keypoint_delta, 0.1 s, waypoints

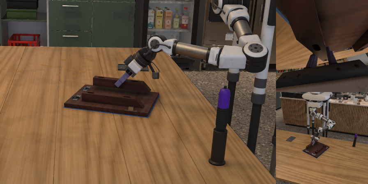R -48 539 1754, -63 76 14, -22 0 -98, 29. Base. Camera 591, 1 31 95, 100 -5 0

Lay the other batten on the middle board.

R500503497495501471508501527 B500500500
